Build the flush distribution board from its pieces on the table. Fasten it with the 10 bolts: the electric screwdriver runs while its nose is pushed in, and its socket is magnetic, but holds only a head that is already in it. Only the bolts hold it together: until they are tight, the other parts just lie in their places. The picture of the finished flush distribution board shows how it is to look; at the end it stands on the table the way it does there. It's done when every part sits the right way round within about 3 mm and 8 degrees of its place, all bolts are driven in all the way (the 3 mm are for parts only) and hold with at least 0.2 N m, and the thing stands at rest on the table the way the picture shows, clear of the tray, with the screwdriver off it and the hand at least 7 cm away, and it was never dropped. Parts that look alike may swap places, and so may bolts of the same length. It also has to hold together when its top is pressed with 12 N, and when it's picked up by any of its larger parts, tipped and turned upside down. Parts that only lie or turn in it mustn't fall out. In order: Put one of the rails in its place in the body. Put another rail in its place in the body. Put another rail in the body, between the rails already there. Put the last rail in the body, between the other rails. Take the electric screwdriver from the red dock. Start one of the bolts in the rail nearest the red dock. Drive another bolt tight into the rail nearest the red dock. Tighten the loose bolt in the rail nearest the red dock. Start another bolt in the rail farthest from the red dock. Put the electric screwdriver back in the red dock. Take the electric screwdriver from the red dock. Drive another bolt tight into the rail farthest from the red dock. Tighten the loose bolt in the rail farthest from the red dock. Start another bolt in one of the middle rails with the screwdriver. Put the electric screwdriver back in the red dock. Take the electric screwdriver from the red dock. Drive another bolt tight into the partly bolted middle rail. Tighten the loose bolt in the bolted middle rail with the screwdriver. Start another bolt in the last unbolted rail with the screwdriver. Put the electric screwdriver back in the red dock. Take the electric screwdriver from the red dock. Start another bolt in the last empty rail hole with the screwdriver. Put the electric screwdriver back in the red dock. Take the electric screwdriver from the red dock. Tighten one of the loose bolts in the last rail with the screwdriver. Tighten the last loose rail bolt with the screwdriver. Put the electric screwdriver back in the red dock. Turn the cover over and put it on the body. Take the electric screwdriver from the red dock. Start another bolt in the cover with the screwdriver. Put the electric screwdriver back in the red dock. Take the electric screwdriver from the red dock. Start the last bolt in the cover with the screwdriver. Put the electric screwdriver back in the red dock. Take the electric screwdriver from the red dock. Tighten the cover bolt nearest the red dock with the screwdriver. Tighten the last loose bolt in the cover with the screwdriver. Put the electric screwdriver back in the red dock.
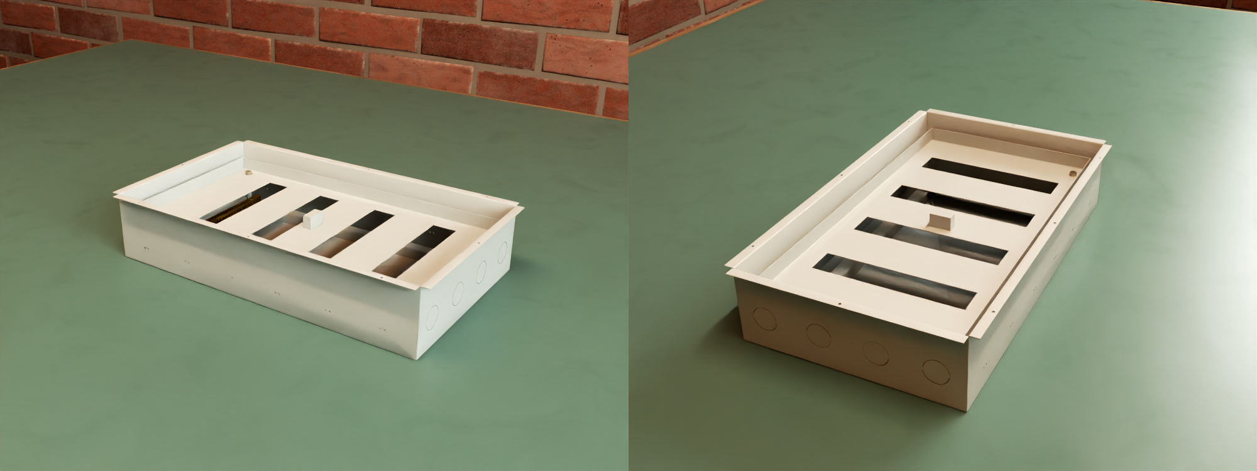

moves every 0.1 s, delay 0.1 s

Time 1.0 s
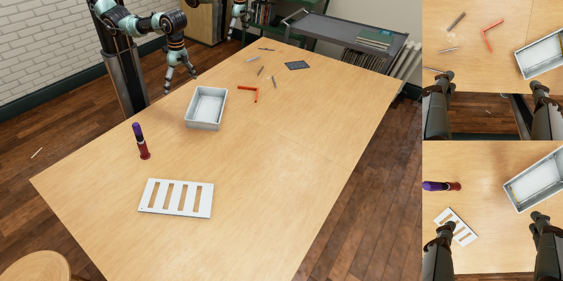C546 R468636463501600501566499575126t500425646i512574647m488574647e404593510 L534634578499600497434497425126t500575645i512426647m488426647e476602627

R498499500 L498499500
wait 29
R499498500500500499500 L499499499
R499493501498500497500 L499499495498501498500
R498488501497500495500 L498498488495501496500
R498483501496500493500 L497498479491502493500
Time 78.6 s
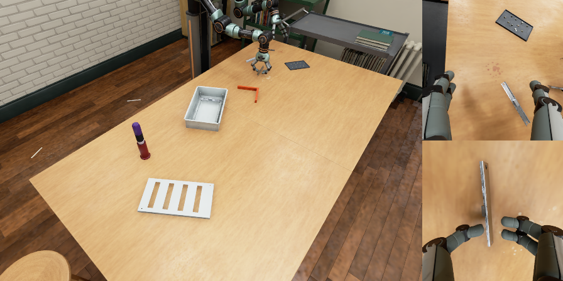C546 R581717616501600499589499454026t500478629i512521631m488521631e518655664 L627695711526579444423482439126t500575645i512426647m488426647e560677796

R506499497
R506495497
R505492499
R503486506
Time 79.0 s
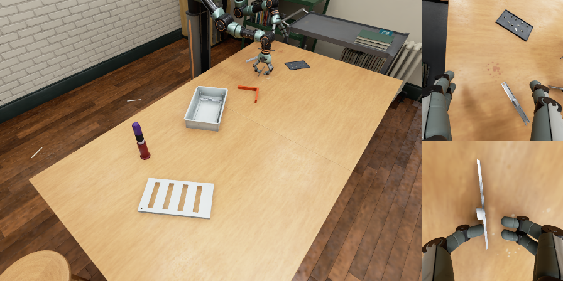C546 R584717614501600499589499454026t500478629i512521631m488521631e520652662 L627695711526579444423482439126t500575645i512426647m488426647e560677796

R501483513
R500486516
R500489515
R499494509
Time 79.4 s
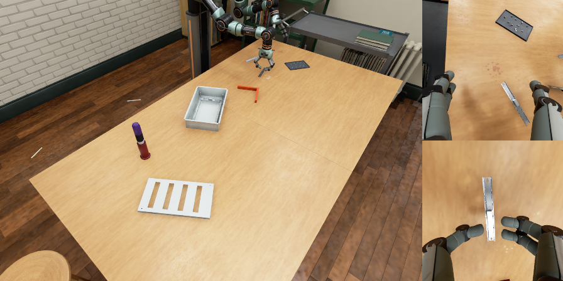C546 R585711619501600499589499455026t500478629i512521631m488521631e521653666 L627695711526579444423482439126t500575645i512426647m488426647e560677796

R499498503
hold
hold
hold
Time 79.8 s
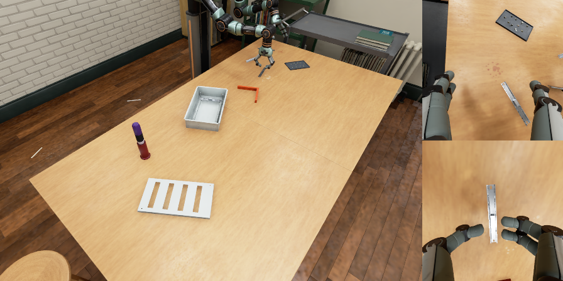C546 R585710621501600499589499455026t500478629i512521631m488521631e521654668 L627695711526579444423482439126t500575645i512426647m488426647e560677796

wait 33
R499502500
R499506500
R499510500
R499514501
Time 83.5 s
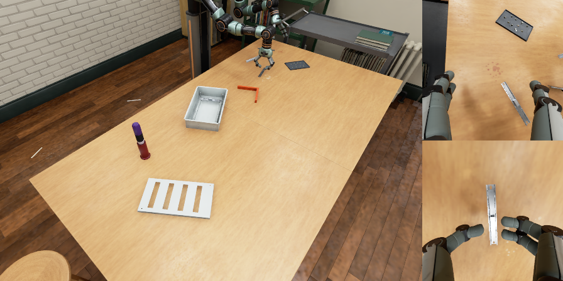C546 R585712621501600499589499455026t500478629i512521631m488521631e521654667 L627695711526579444423482439126t500575645i512426647m488426647e560677796

R499513501
R498511500
R499507500
R499503500
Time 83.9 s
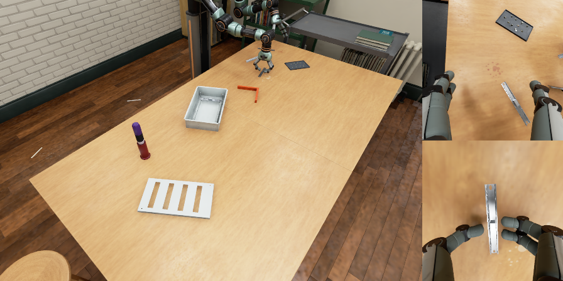C546 R585718621501600499589499455026t500478629i512521631m488521631e520654667 L627695711526579444423482439126t500575645i512426647m488426647e560677796

R499501500
hold
hold
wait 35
R499501500t500502500i500498500m500498500
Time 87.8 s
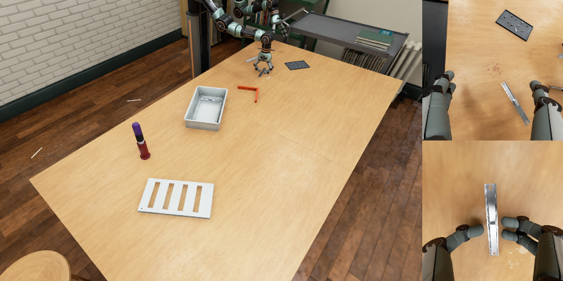C546 R585719621501600499589499455026t500478629i512521631m488521631e520654667 L627695711526579444423482439126t500575645i512426647m488426647e560677796

Rt500505500i500495500m500495500
R499500501
Rt500504500i500495500m500495500
Ri500495500m500495500
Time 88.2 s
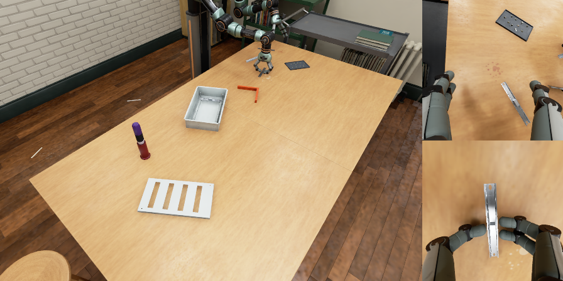C546 R585719621501600499589499455018t500482629i512517631m488517631e520654667 L627695711526579444423482439126t500575645i512426647m488426647e560677796

Rt500502500i500495500m500495500
R499499500t500503500i500495500m500495500
Rt500503500i500499500m500495500
Rt500499500m500499500
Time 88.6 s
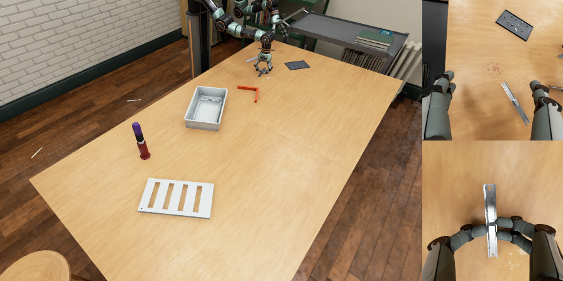C546 R585719621501600499589499455011t500484629i512512631m488512631e520654667 L627695711526579444423482439126t500575645i512426647m488426647e560677796

Rt500501499i500498499m500499499
Rt500502498i500497498m500498498
Rt500503499m500497499
Ri500497499
Rt500503499
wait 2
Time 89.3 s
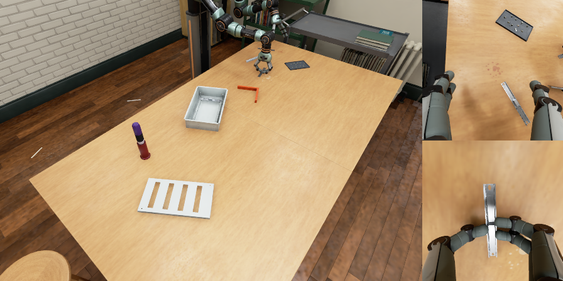C546 R585719621501600499589499455009t500485629i512511630m488510630e520654667 L627695711526579444423482439126t500575645i512426647m488426647e560677796

Rm500498499
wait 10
Ri500499500
hold
hold
hold
hold
hold
hold
hold
hold
hold
Rt500503498
hold
hold
hold
hold
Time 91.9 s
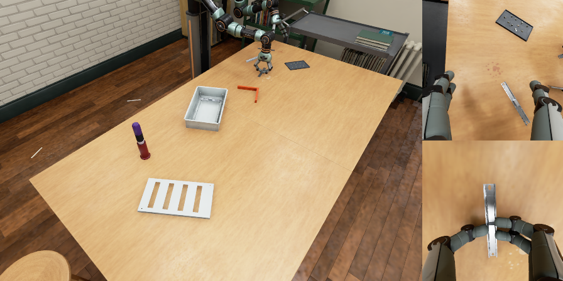C546 R585719621501600499589499455008t500485629i512511630m488510630e520654667 L627695711526579444423482439126t500575645i512426647m488426647e560677796

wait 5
R499499500
R499498500
R499492500
R499485501
R499481501t500503498i500498500
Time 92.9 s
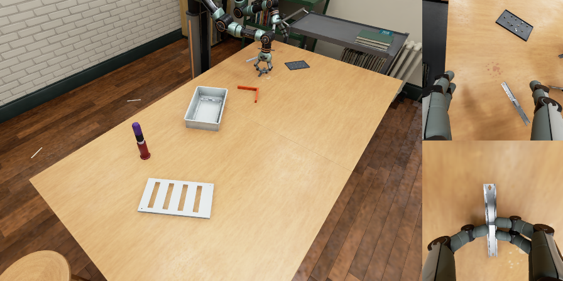C546 R585718621501600499589499454008t500485629i512511630m488511630e520654667 L628696711526579444423482439126t500575645i512426647m488426647e560677796

R499480501t500504498m500497499
R499482500t500505498i500496499m500496499
R499486500m500495498
R499492501
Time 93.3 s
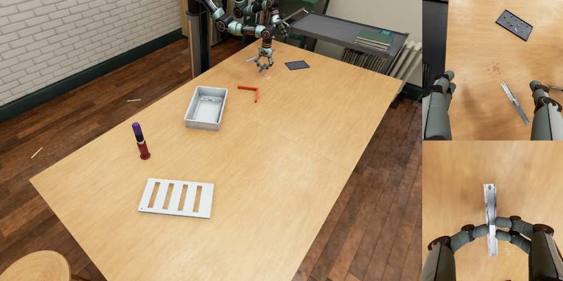C546 R585710621501600499589499455008t500486629i512511631m488511631e520655668 L627695711526579444423482439126t500575645i512426647m488426647e560677796

Rt500505497
hold
hold
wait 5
B503495500
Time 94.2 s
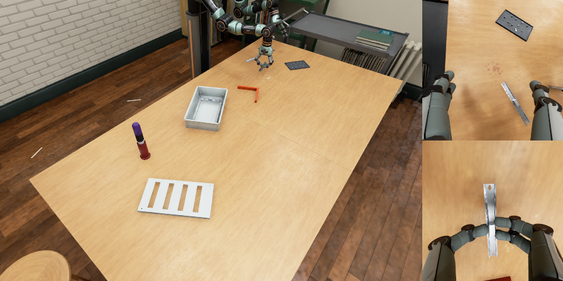C546 R585708621501600499589499455008t500485629i512510631m488510631e521654668 L627695711526579444423482439126t500575645i512426647m488426647e560677796

Ri500496498 B508486500
B515474500
B521464500
B525455500
